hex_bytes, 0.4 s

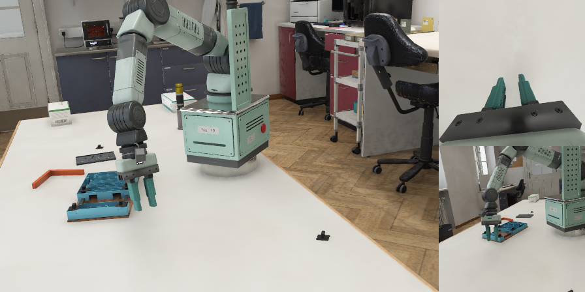R -219 497 1134, 13 97 -20, -85 0 -53, 30. Camera 1347, -2 30 95, 100 6 0

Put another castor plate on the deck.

B255468DB89A906602AF6
